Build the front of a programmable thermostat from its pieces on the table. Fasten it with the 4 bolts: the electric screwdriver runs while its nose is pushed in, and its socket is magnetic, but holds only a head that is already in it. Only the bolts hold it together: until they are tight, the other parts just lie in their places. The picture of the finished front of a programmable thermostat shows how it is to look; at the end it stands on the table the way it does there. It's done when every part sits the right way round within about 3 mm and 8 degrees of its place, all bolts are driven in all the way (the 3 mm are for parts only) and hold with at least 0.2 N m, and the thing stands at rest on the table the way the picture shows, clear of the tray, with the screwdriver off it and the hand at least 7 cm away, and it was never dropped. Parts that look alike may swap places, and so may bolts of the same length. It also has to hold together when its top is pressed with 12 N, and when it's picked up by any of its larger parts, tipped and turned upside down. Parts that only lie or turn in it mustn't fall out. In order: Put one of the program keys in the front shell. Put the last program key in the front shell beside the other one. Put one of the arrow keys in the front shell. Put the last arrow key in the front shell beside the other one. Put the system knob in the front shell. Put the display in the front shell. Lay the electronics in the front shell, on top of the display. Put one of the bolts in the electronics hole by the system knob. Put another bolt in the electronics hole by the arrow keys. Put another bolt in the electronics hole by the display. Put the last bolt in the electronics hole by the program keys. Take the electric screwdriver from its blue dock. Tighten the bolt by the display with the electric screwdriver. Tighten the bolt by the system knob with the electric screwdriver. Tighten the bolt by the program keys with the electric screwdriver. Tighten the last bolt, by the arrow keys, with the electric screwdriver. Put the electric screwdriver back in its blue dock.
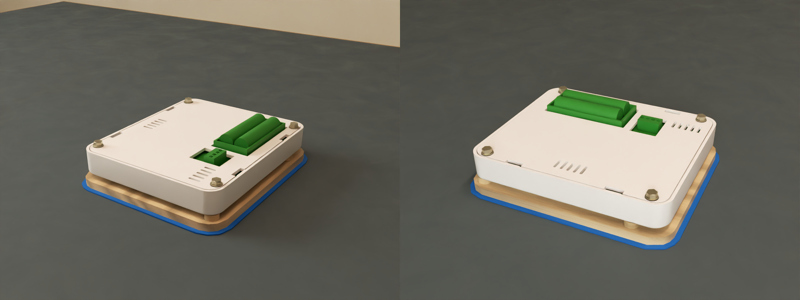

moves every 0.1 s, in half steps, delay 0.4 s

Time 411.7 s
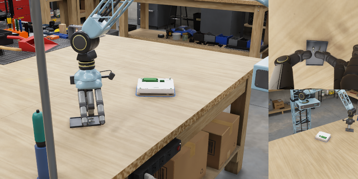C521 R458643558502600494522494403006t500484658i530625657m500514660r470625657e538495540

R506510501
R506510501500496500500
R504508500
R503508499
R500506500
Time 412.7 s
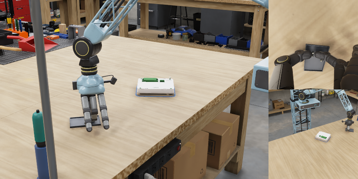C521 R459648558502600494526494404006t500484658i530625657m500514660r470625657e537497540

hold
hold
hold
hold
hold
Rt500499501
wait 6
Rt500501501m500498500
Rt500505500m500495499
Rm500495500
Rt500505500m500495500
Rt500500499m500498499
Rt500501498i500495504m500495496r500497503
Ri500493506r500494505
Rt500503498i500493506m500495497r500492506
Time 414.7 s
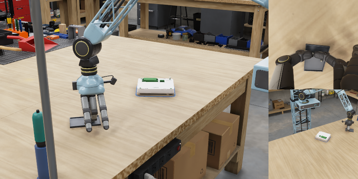C521 R459648558502600494526494404001t500486658i530625657m500511661r470625657e537497540

Ri500492506r500493505
Ri500492506r500492506
Ri500492506r500492505
Ri500492505r500492505
Rr500494504
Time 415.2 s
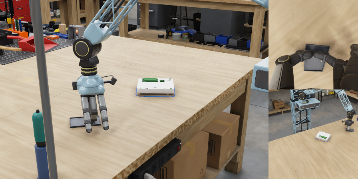C521 R459648558502600494526494404001t500486658i530620661m500511660r470621661e537497540

Rr500496503
Ri500498501
hold
hold
hold
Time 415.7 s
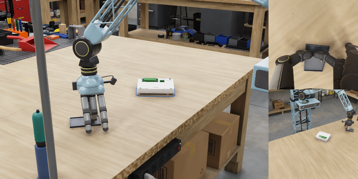C521 R459648558502600494526494404001t500486658i530607670m500511660r470608669e537497540

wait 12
Rt500503499
hold
hold
hold
hold
hold
hold
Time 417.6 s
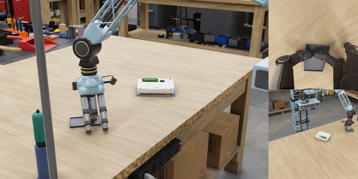C521 R459648558502600494526494404001t500486658i530606671m500511660r470605671e537497540

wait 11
R502496501
R504492502
R514484509502500496500
R526478519502500490500
R542472533506498483500
R557472544509498476500
R568476552509498471500
R577480558511498468500e498504490
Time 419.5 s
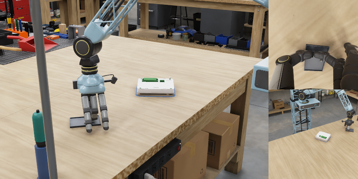C521 R461647559503600495526494404001t500486658i530606671m500511660r470605671e538496540

R582482565511498468500
R584484562511498468500
R585484564511498468500e494512495
R586484567512498466500
R585486564514498467500
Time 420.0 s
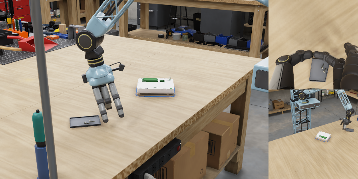C521 R476640570523597501526495404001t500486658i530605671m500511660r470605671e539493539

R585486564513498468500
R585488564513498468500e489520499
R585490564511498468500
R585492564513498468500e484530497
R586492567513498468500
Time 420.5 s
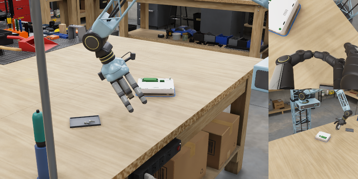C521 R497636586548587510527497404001t500486658i530605671m500511660r470605671e538495539

R586492567513498468500
R586498567511498468500e480544504
R583502563513498468500
R576506555512498470500
R560512546508498477500
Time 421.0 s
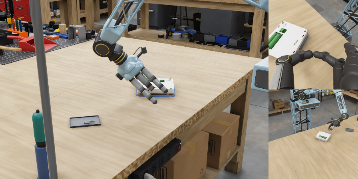C521 R519633602568571519528499404001t500486658i530605671m500511660r470605671e536500539

R547516537506498483500
R529512523505498489500
R514510509
R504506502
hold
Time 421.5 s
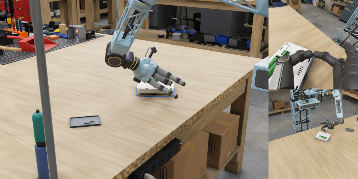C521 R539633617583551525529500404001t500486658i530605671m500511660r470605671e532510542

hold
hold
hold
hold
hold
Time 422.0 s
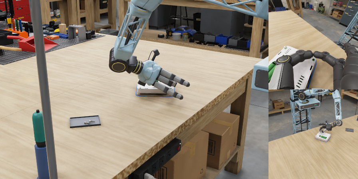C521 R543635619585546526530500404001t500486658i530605671m500511660r470605671e530514543

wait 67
R498500499
R497502496
R495504496
R495506496e497508492
R495504496
R497504496
hold
hold
hold
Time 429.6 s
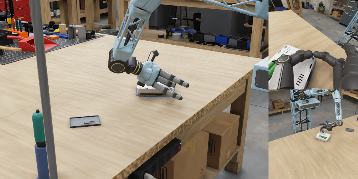C521 R542636619585546526530500405001t500486658i530605671m500511660r470605671e530515542

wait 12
R500504500
R500506500
hold
hold
hold
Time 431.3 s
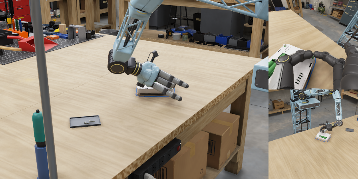C521 R542636618585546526530500405001t500486658i530605671m500511660r470605671e530515542

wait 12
Rm500495498
hold
hold
hold
hold
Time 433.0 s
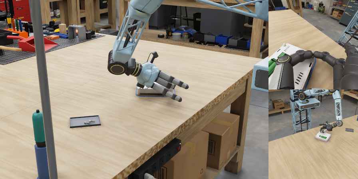C521 R541637618585546526530500405001t500486658i530605671m500511660r470605671e530516542

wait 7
R498502499
R496502498
R496502498
R496504498
R496506498
hold
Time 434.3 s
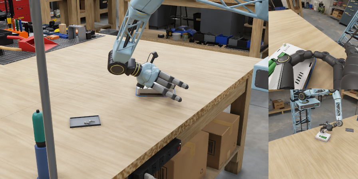C521 R541637618585546526530500405001t500486658i530605671m500511661r470605671e530516542

R500502500
R500502500
hold
hold
hold
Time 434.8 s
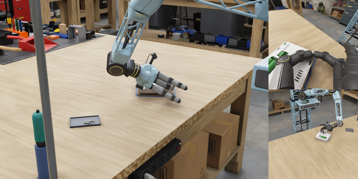C521 R540638618585546526530500405001t500486658i530605671m500510661r470605671e529517542

hold
hold
Rm500496498
Rt500501499m500499499
Rt500499500m500501500
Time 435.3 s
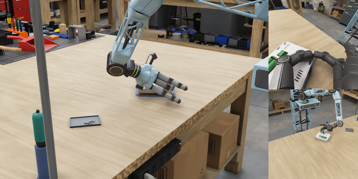C521 R540638618585546526530500405001t500486658i530605671m500510661r470605671e529517542

hold
Rt500498500m500501500
Rt500498500i500502499m500503500r500502499
Rt500497500i500510494m500504500r500510493
Ri500513491r500514490
Ri500514490r500514490
Rt500500499i500510492r500510492
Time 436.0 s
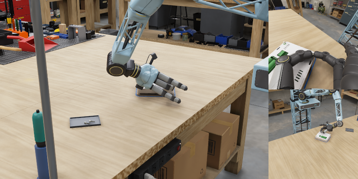C521 R540638618585546526530500405002t500485658i530605671m500511661r470605671e529517542

Ri500507495r500506495
hold
Ri500502498r500505496
hold
Rr500503497
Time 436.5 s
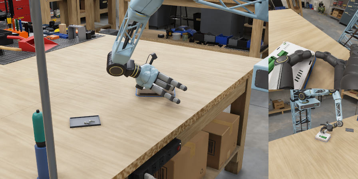C521 R540638618585546526530500405009t500483658i530621660m500515661r470622660e529517542

R500498500i500504496
R500496500
R496488498
R495482497
R492480498
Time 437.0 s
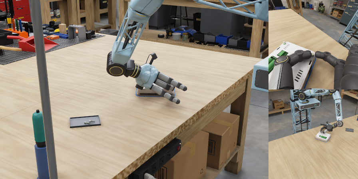C521 R540638618585546526530500405008t500483658i530622660m500515661r470624657e529517542

R494482499
R496488498
hold
hold
hold
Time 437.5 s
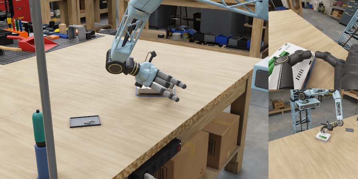C521 R540636617585546527530500405008t500483658i530622660m500515661r470625657e530515541

hold
R500500500
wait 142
R495496497499506502500
R486490491497514505500
R473486483497530512500
R460482472497546516500e509488551
R446484464498564523500
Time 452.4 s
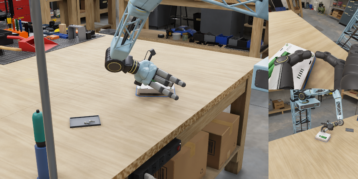C521 R539634617585546526530500405008t500483658i530622660m500515661r470625657e530514541

R435486454500576529500
R430490447504584533500e522468566
R426494441506586534500
R423498437511588532500e527450526
R423502437515588529500
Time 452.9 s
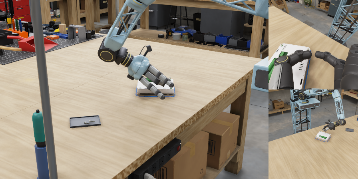C521 R531631611583556500500501400009t500483658i530622660m500515661r470625657e532512551

R424504436520586527500
R424504431524584524500e526432464
R425506429526584521500
R423510428527584517500e521442422
R423510428530584512500
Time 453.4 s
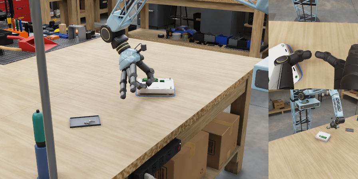C521 R512631596548577458433501426009t500483658i530622660m500515661r470625657e538502560

R422510426532584506500
R427510430532578502500i500503497e511480379
R432510437529572498500
R439512442526564497500i500504496e501518372
R443512447524558496500
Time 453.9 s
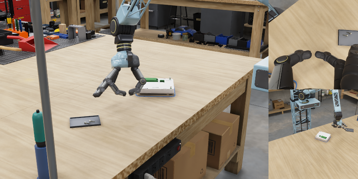C521 R491634579503592460401499489009t500483658i530622660m500515661r470625657e543488545

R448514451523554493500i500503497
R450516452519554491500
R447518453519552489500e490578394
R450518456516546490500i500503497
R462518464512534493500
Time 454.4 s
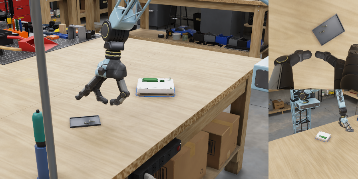C521 R474636564489598486412497547009t500483658i530621660m500515661r470625657e543489515

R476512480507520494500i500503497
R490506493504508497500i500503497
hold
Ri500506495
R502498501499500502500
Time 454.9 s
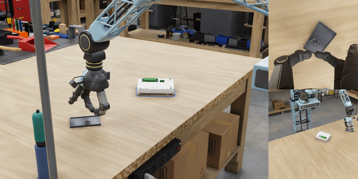C521 R462641554496600504438495579009t500483658i530619662m500515661r470625657e541506493

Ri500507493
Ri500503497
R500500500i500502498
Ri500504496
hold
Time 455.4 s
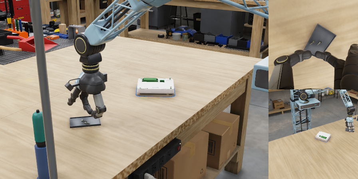C521 R461641553497600505441494581009t500483658i530622660m500515661r470625657e540509491

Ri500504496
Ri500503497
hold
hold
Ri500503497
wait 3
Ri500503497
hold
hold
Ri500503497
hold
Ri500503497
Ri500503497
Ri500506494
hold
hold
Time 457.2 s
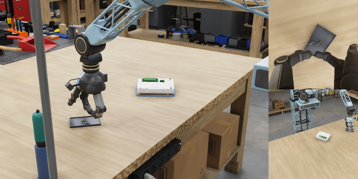C521 R461641553497600505441494581009t500483658i530618663m500515661r470625657e540509491

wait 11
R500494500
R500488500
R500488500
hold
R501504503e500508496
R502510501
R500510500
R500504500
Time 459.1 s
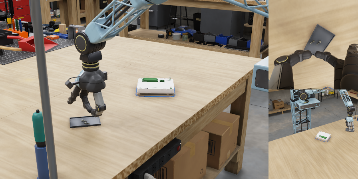C521 R460640553497600505441494581009t500483658i530619662m500515661r470625657e541508491

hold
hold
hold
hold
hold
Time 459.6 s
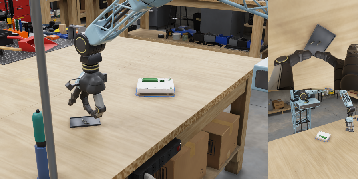C521 R460641553497600505441494581009t500483658i530619662m500515661r470625657e540509491

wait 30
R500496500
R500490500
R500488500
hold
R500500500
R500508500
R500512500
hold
